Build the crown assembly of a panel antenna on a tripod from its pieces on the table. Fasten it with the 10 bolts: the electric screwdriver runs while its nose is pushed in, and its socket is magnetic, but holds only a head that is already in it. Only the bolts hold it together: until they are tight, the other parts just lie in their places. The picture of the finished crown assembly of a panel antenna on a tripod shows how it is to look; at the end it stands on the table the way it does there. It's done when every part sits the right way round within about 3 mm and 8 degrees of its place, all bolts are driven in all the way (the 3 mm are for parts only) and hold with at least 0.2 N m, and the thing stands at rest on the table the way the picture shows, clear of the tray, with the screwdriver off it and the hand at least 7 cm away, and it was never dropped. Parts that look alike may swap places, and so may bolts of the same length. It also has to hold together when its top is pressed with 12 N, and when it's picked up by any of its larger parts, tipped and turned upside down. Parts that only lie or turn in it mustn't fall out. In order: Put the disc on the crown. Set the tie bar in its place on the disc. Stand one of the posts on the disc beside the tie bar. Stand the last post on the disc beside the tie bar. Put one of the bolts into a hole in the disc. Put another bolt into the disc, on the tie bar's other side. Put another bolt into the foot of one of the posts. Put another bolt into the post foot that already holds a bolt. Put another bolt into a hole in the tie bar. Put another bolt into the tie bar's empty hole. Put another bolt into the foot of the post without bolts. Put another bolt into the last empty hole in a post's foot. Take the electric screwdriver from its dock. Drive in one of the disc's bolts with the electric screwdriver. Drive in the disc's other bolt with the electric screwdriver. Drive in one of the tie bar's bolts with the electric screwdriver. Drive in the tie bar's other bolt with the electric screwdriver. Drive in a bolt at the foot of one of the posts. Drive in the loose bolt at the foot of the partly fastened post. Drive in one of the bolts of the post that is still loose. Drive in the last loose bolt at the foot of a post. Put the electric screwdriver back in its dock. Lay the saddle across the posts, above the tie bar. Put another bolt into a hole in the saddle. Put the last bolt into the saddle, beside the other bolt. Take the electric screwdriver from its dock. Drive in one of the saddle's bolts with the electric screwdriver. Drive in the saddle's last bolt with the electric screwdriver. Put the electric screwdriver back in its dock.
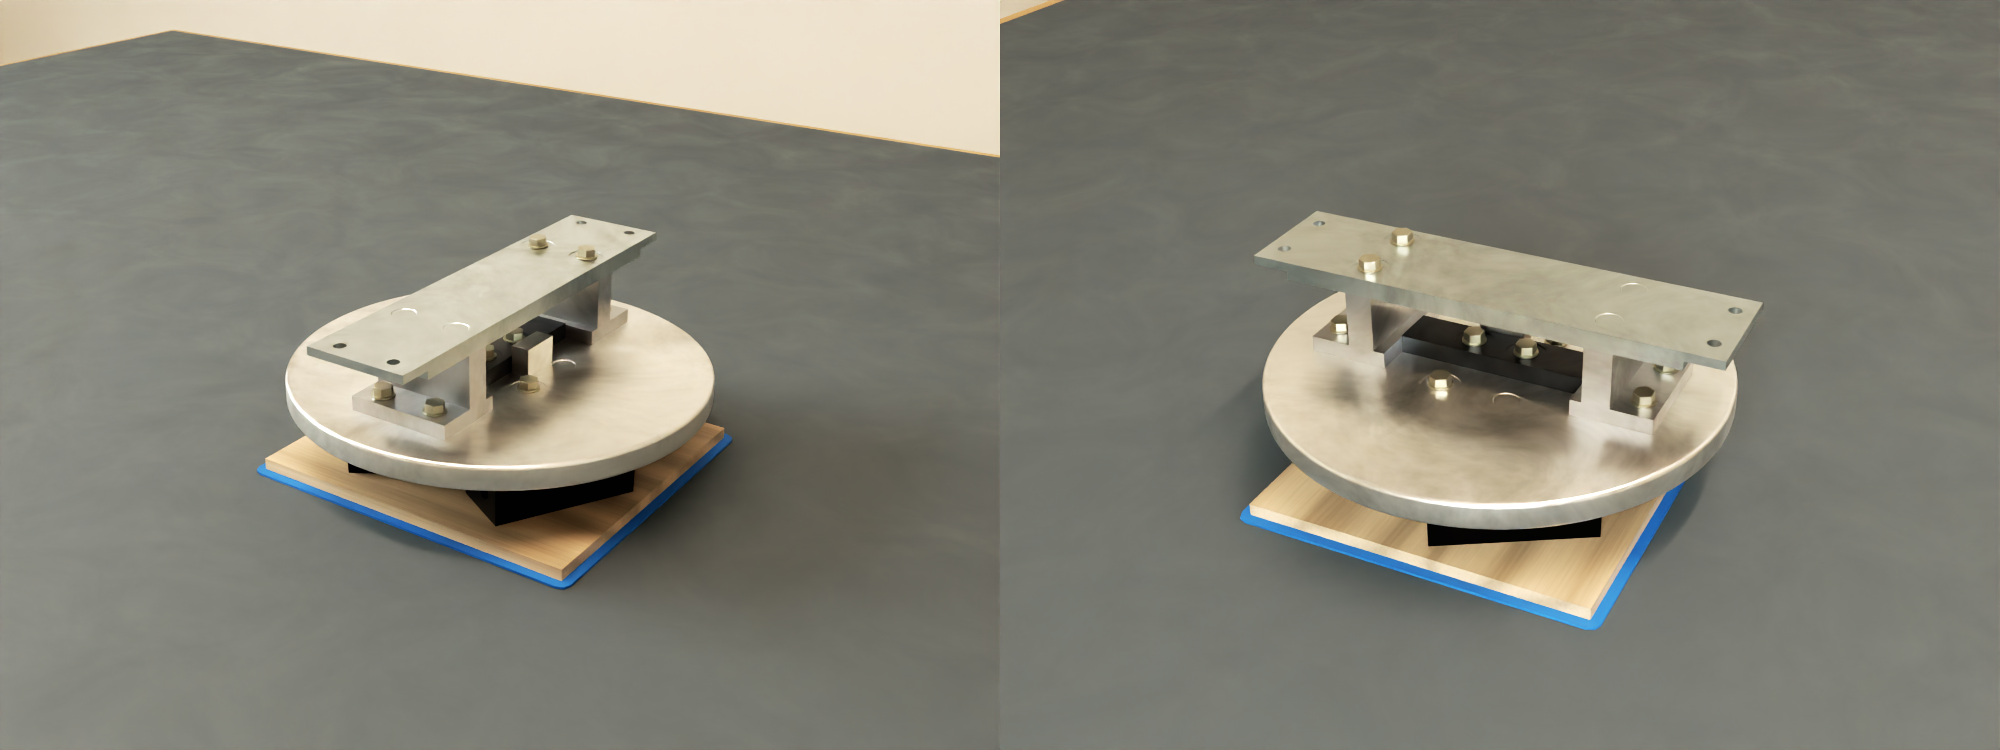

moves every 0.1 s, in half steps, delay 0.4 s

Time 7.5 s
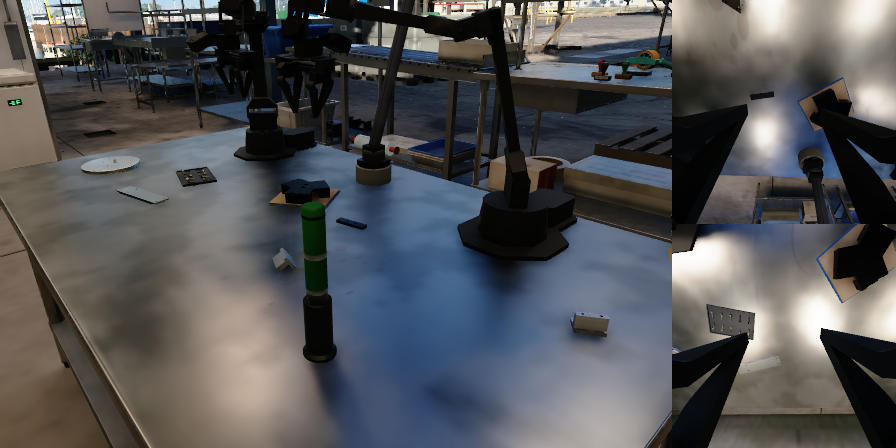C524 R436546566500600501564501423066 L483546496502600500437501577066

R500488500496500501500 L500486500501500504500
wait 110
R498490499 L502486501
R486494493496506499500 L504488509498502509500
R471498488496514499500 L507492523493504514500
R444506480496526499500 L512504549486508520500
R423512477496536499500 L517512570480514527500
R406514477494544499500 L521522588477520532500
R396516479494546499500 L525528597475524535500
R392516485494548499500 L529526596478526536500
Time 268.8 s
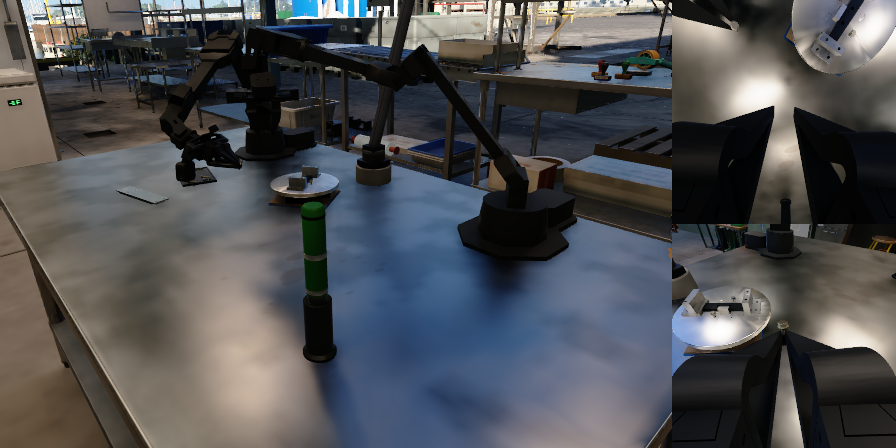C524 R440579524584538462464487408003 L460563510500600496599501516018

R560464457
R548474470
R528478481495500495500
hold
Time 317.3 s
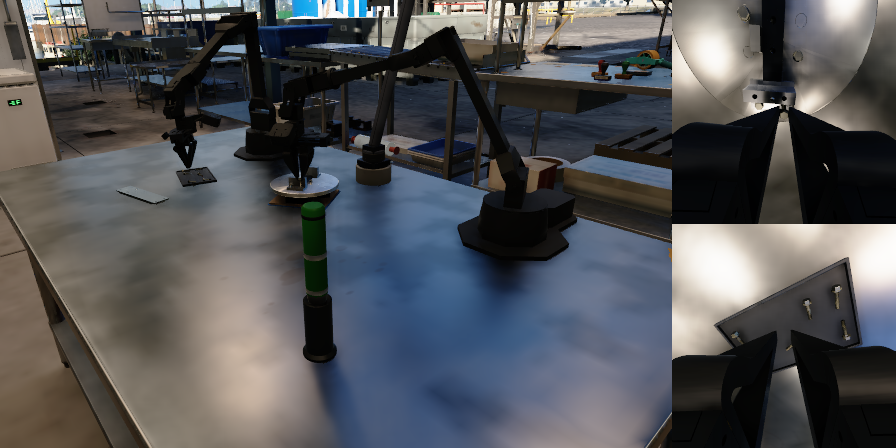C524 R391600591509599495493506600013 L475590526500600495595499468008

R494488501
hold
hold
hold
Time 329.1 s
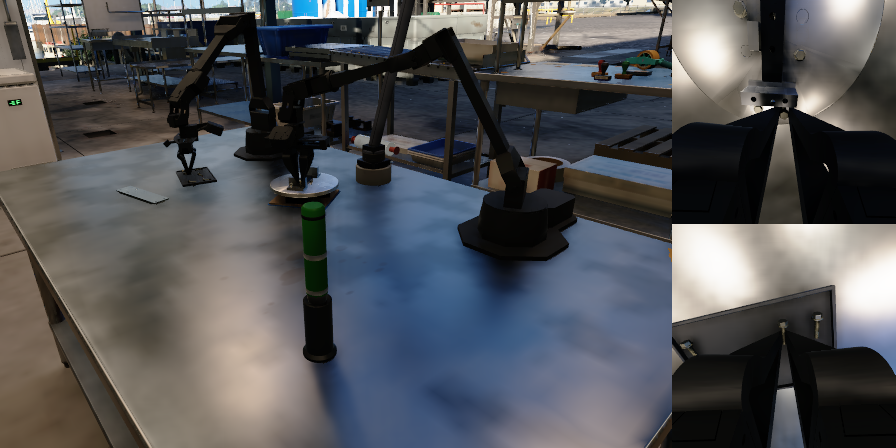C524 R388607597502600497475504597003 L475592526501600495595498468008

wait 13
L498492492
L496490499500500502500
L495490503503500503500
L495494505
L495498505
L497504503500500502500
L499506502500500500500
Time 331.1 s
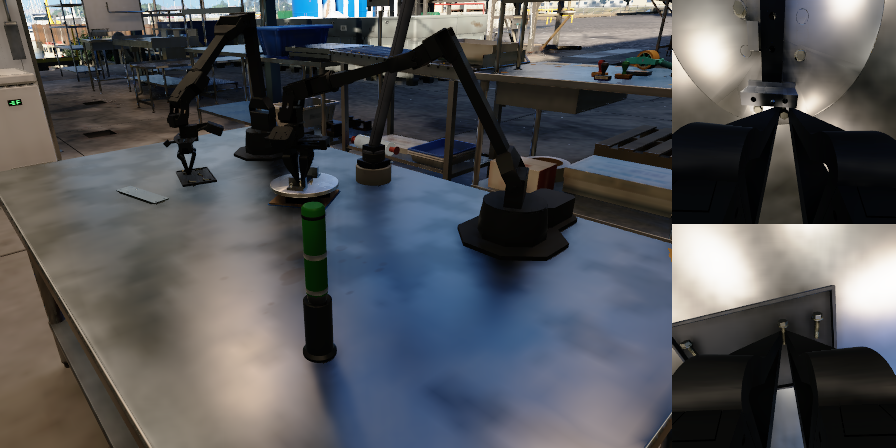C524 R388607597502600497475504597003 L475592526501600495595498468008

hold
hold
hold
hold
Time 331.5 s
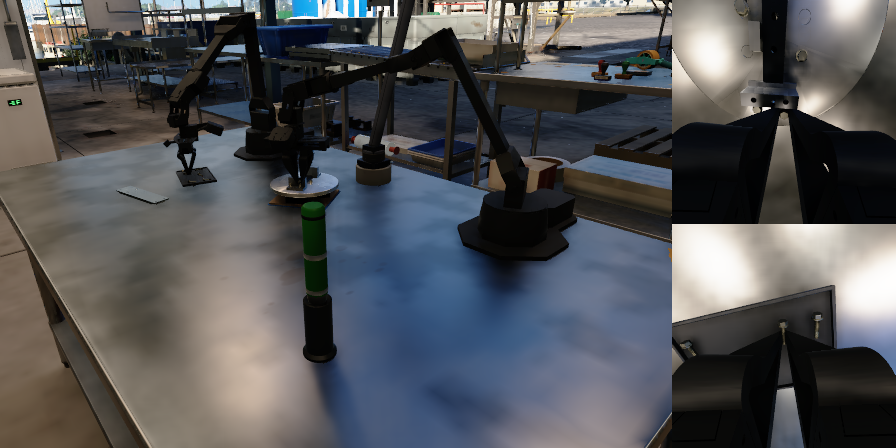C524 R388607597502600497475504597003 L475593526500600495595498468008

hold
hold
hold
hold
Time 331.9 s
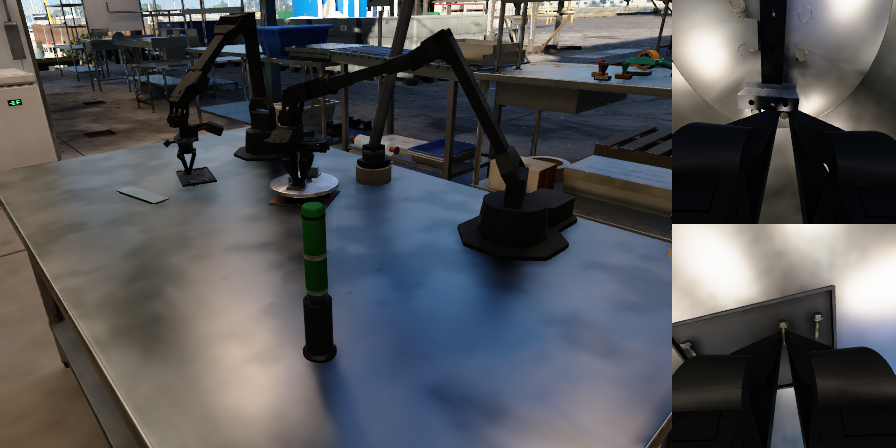C524 R388607597502600497475504597003 L475594526501600495595498468008

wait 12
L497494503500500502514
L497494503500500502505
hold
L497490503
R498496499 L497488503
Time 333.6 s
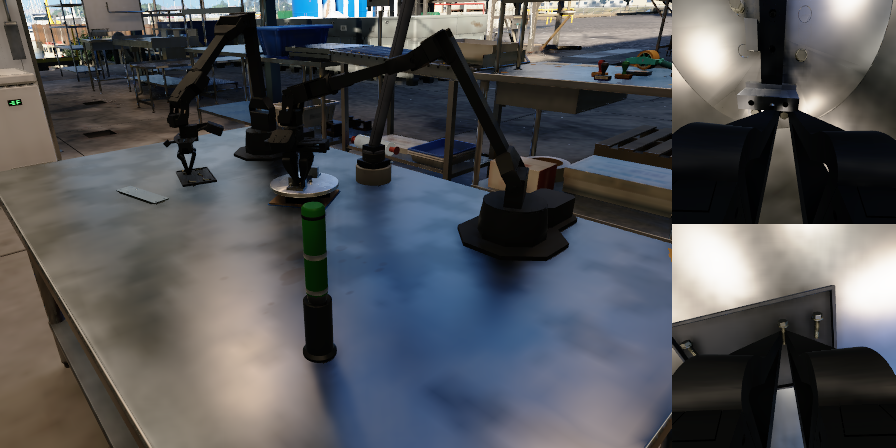C524 R388607597502600497475504597003 L475594526501600495595497468008

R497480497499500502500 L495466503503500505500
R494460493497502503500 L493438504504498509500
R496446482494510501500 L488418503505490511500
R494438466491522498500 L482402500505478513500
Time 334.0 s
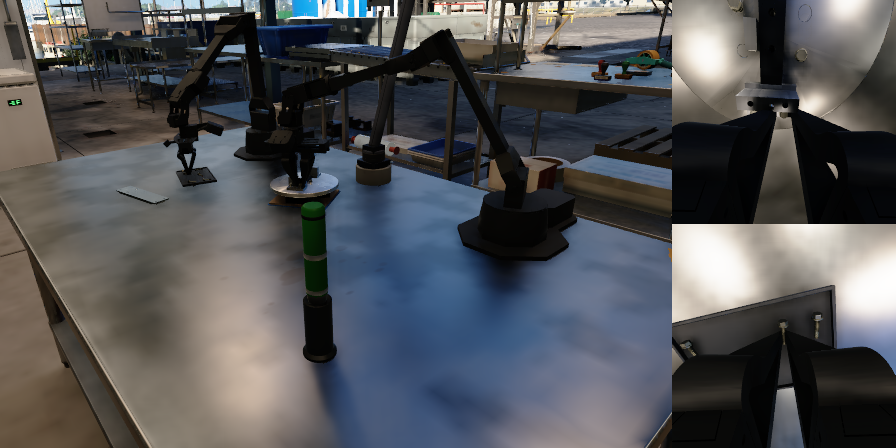C524 R388607597502600497475504597003 L475594526501600495595497468013

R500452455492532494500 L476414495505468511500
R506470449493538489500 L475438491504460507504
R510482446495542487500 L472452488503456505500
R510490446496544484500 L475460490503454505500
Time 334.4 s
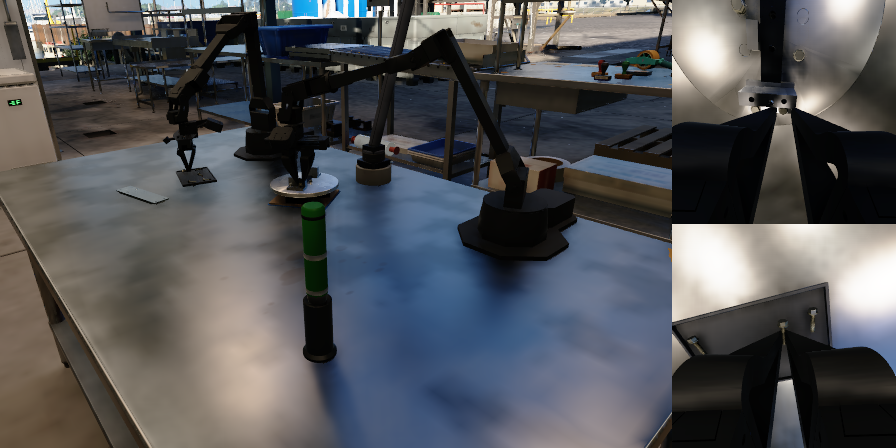C524 R388604597503600497478504597003 L475591526502600495596497471013

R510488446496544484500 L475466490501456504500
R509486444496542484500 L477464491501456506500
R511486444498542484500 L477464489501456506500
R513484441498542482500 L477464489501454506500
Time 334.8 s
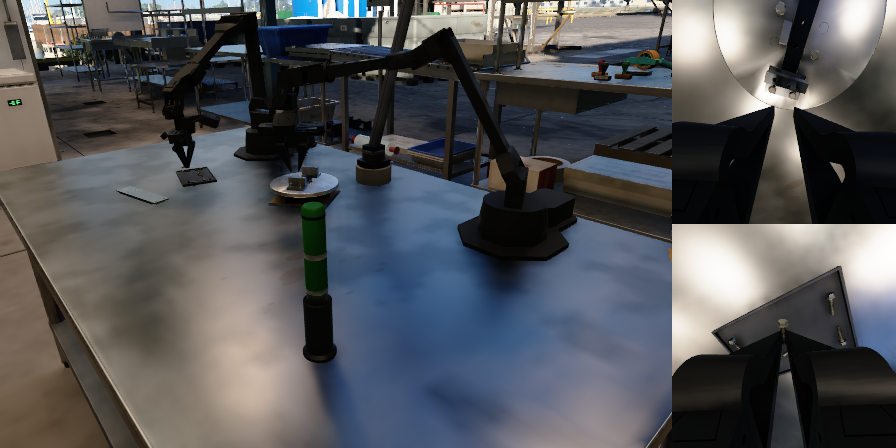C524 R390600590509599494501506600003 L472584524501600495600499493017

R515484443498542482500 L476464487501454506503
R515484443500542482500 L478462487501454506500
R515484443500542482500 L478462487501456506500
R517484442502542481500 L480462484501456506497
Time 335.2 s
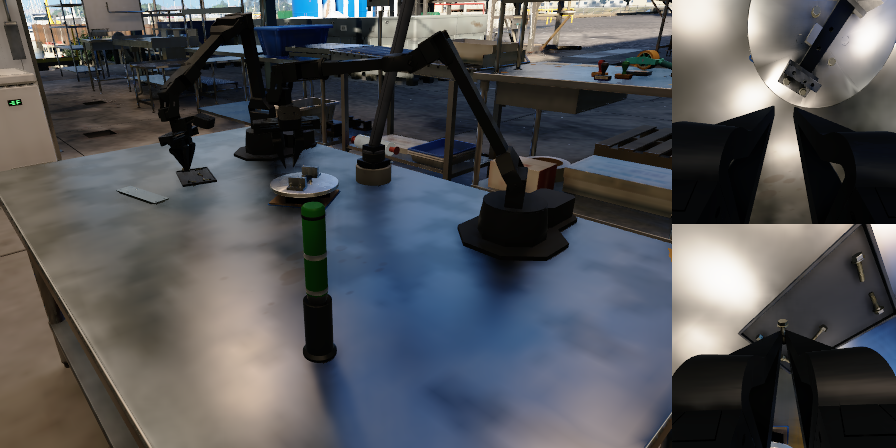C524 R392599583516598491527504596003 L470581523501600495598500519017

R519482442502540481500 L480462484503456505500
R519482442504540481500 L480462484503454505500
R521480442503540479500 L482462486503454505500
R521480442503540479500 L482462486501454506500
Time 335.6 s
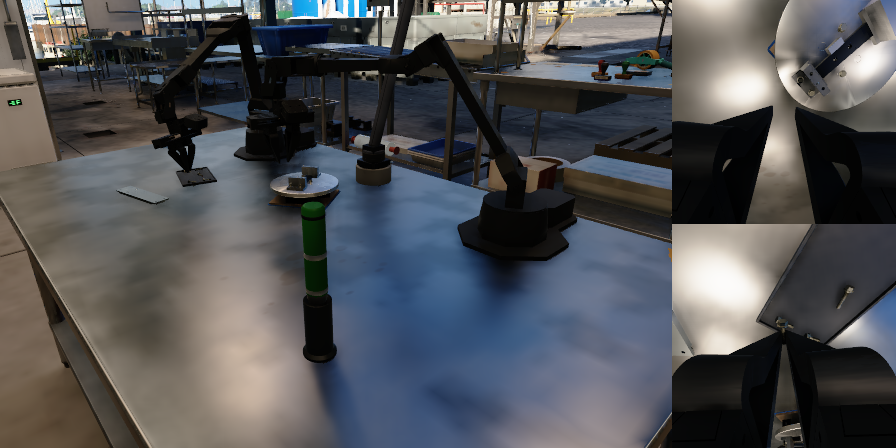C524 R395598575524596487550499586003 L467577521501600495590501545020

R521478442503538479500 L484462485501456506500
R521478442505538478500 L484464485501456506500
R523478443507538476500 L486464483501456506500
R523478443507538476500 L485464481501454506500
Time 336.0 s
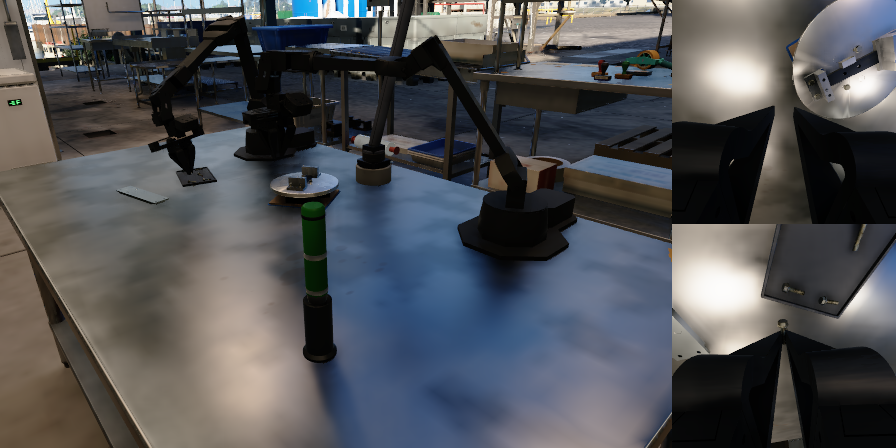C524 R398597567532593484569488571003 L465574518501600496574502567017

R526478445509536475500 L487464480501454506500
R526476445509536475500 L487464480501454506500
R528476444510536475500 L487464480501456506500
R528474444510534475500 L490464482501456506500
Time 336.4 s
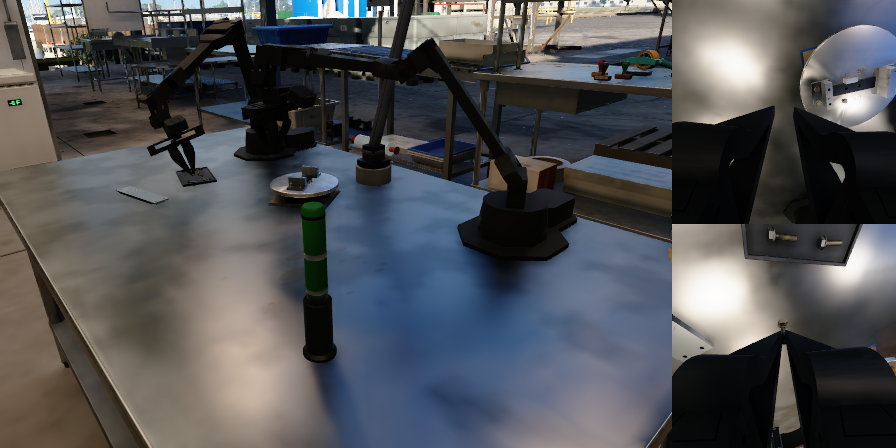C524 R402595559540590481581475553003 L463570516501600496555503584017

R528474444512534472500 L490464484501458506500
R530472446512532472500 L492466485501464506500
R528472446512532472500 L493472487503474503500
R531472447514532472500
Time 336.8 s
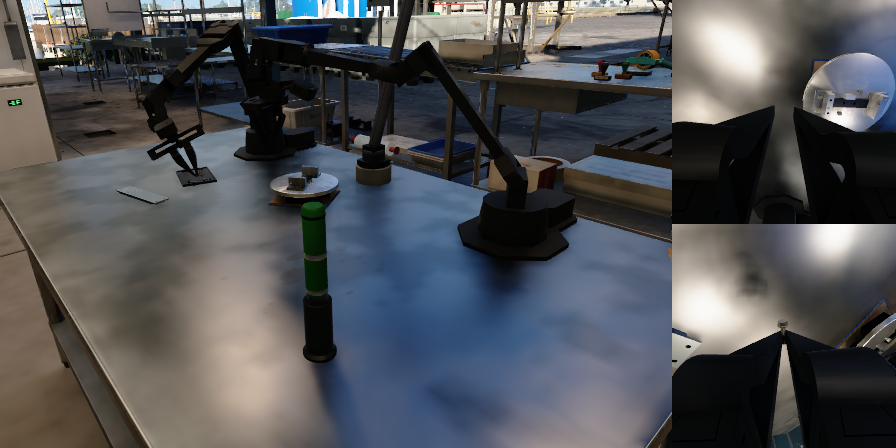C524 R406594552548585478586459531003 L461567513501600496531503595017

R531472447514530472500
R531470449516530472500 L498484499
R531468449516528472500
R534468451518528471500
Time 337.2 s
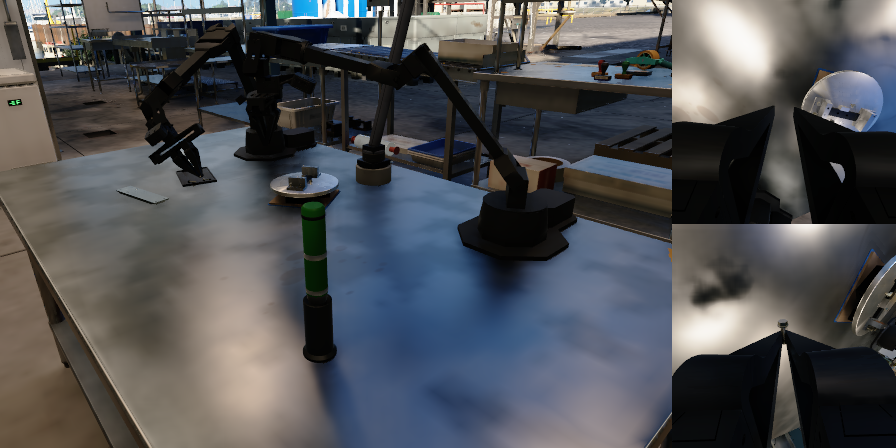C524 R411592544556579475582444509003 L460564511501600496512503599017

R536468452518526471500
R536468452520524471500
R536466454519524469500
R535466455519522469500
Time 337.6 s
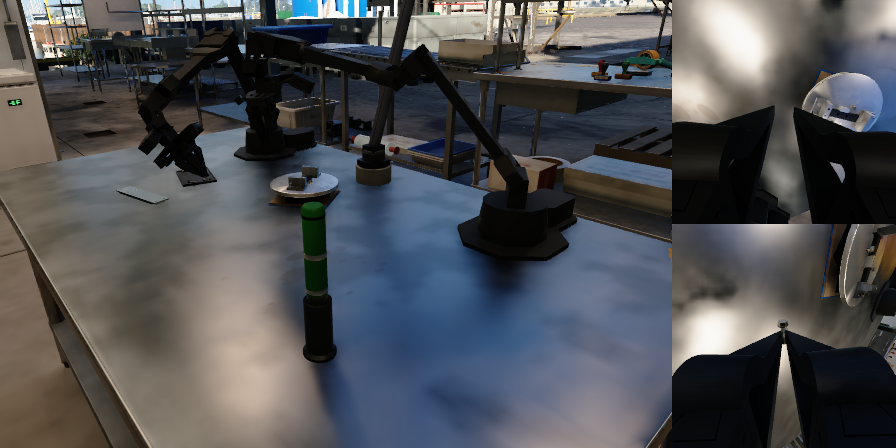C524 R416589537564572474572432487003 L460564510501600497511503599017

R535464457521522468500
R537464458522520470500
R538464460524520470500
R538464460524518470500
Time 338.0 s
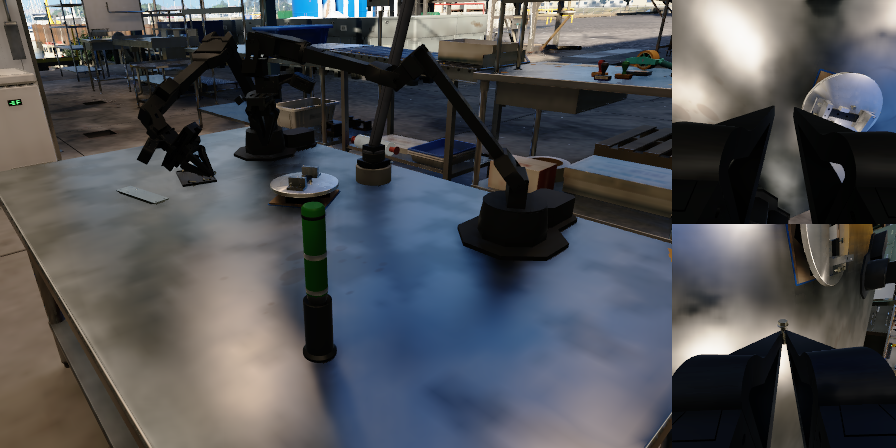C524 R421586531572564473556424466003 L460564511501600497511503599017

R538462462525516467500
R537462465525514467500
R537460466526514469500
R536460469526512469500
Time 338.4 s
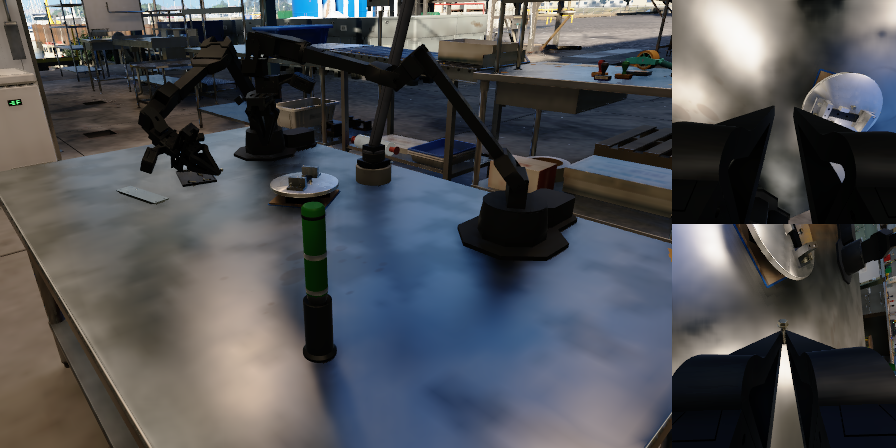C524 R427584525579556473536423448003 L460564511501600497511503599017

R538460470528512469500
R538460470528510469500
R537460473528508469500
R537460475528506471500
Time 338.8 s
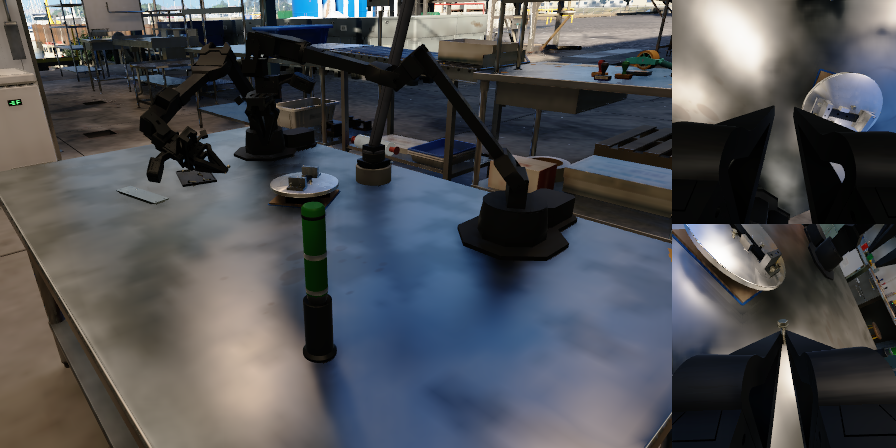C524 R432580520585546474517430431003 L460564511501600497511503599017

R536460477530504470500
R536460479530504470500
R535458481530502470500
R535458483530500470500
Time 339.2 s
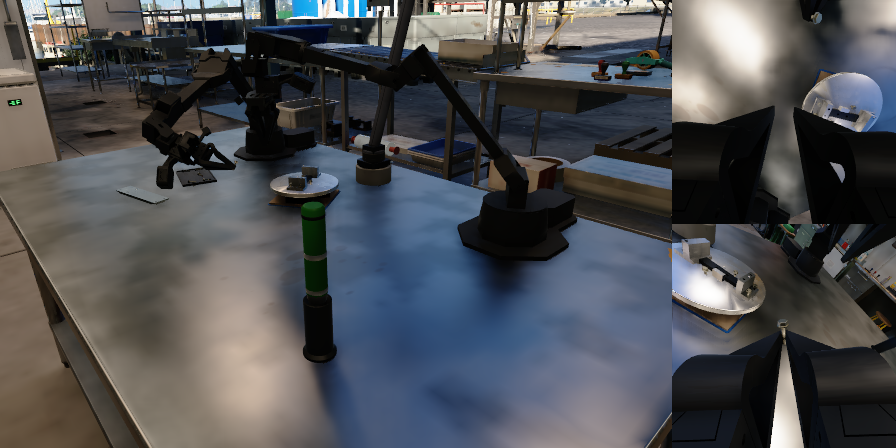C524 R438577516591535476501443418003 L460564511501600497511503599017

R536458485532498472500
R538460487532498472500
R546464485531498474500
R556466485527498475500
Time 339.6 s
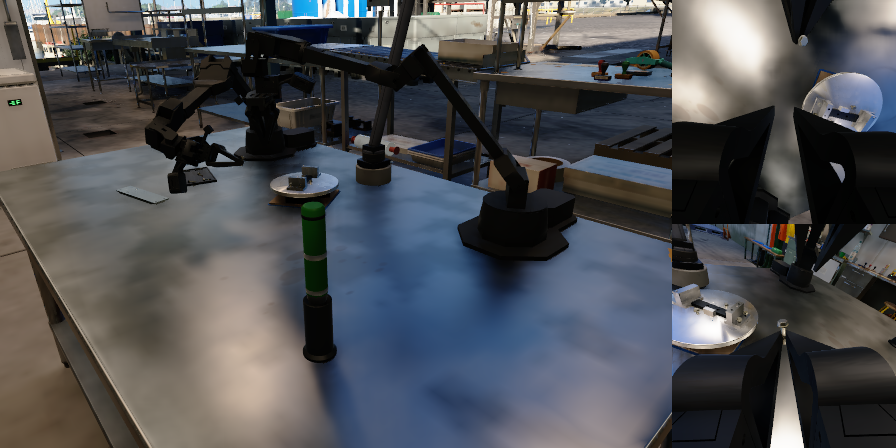C524 R443574514595525480490463408003 L460564511501600497511503599017

R561462488516496482500
R560456492
R542458494495498495500
R521464495
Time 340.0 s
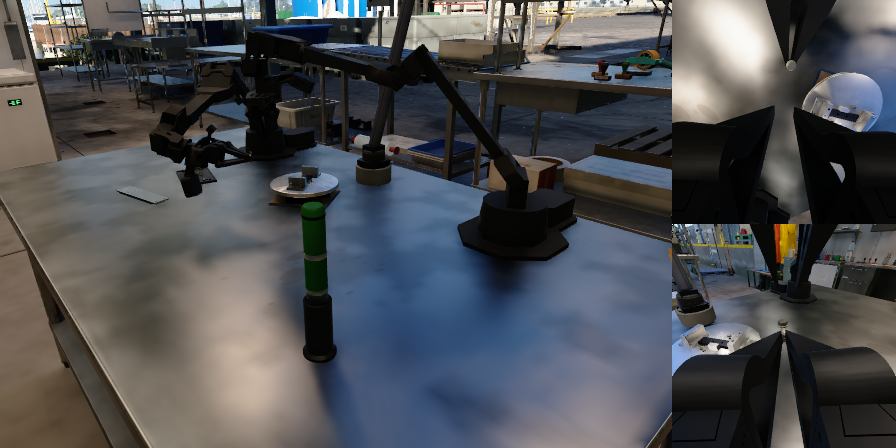C524 R449571512598514484486486402003 L460564511501600497511503599017

R505466497492502500500
R500466498
hold
hold
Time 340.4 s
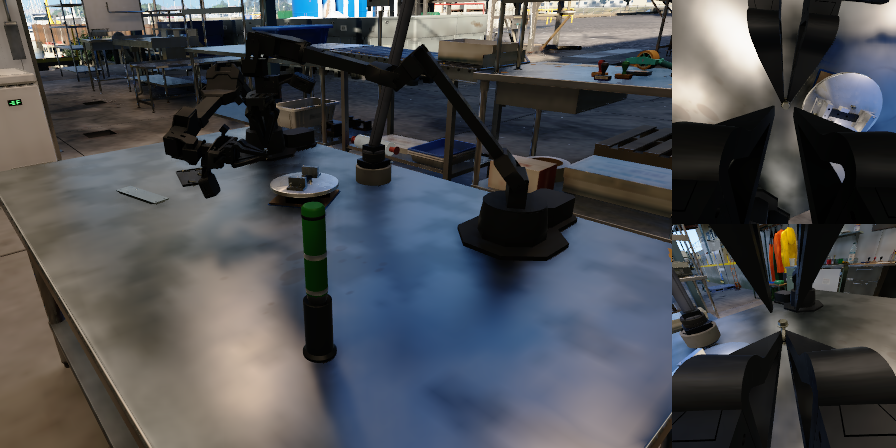C524 R458569511599509487488494401003 L460564511501600497511503599017

hold
hold
hold
hold
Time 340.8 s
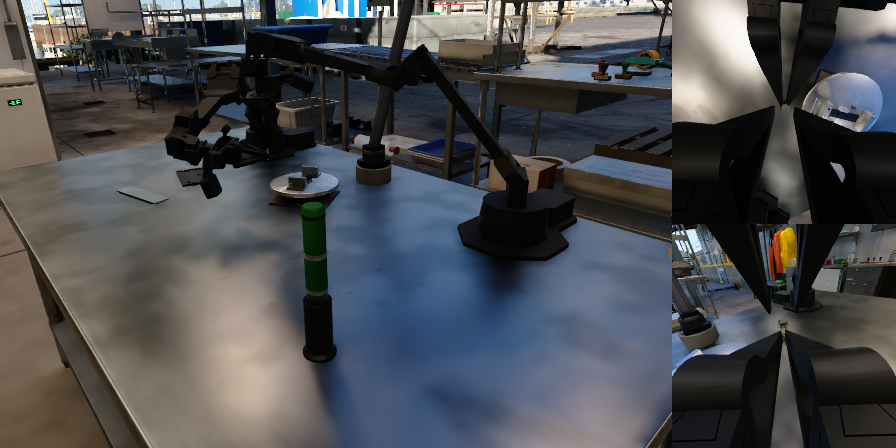C524 R458569510599509487487494401003 L460564511501600497511503599017

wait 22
L499484502501500506500
L500482502502500508500
L502480501502500510500
L504478501
L505472503
L505470503
hold
hold
hold
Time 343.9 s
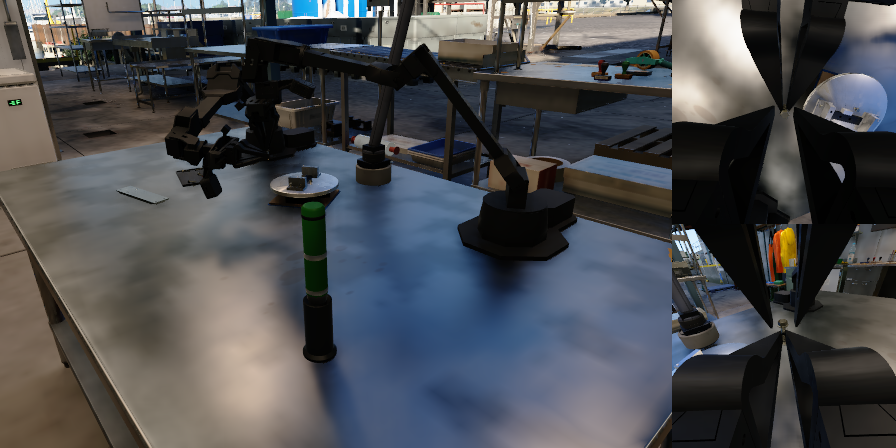C524 R458569510599509487487494401003 L460567510501600496511503599017

hold
hold
hold
hold
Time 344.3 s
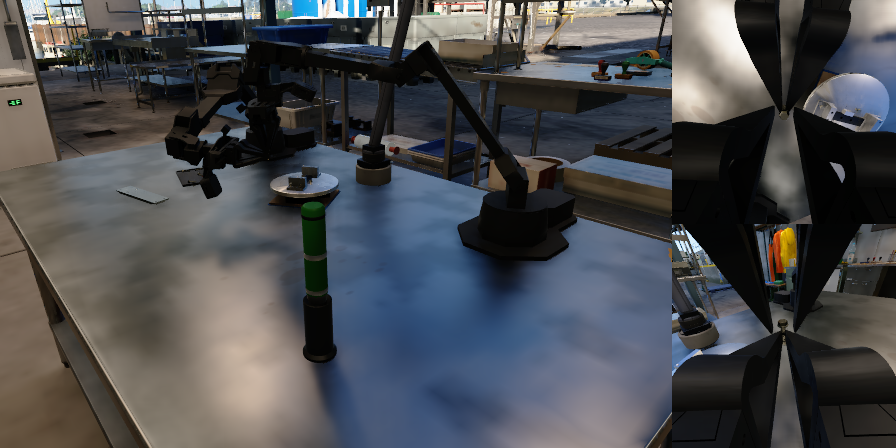C524 R458569510599509487487494401003 L460569511501600497511503599017

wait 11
L500460502502500510483
hold
hold
hold
hold
hold
hold
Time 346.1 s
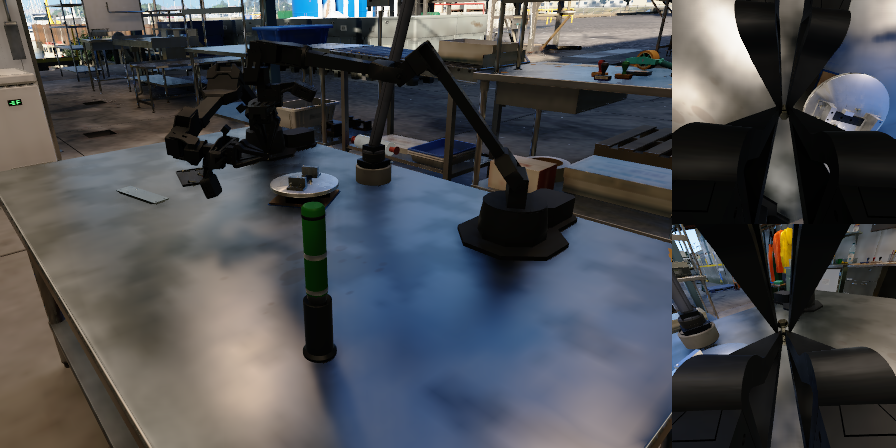C524 R458569510599509487487494401003 L460569511501600497511503599009

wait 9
R500464500492500500514
R500464500492500500513
hold
hold
R494468499
R478476501494500501500 L499462502501500506500
R460480505492500502500 L501462512501502506500
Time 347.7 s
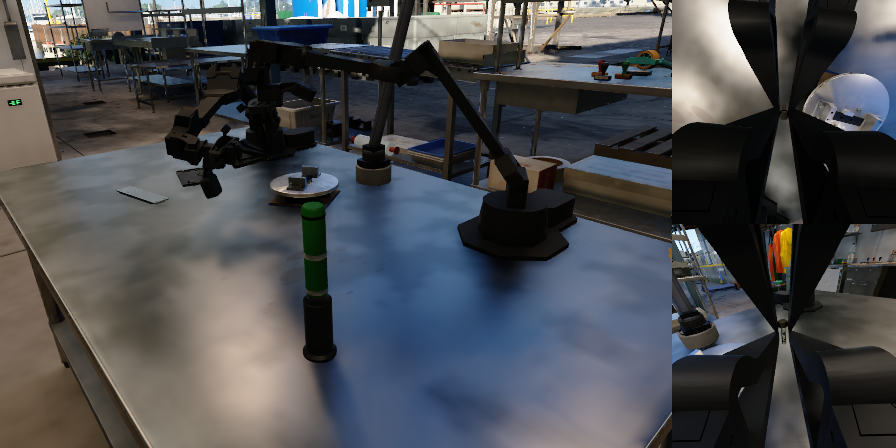C524 R458569510599509487487494401013 L460569511501600497511503599008

R443478509483502508500 L510462535502506508500
R437478511473502515500 L519482561502512510500
R447480511462502521500 L531502587502516510500
R463480511457502527500 L540516599503520512500
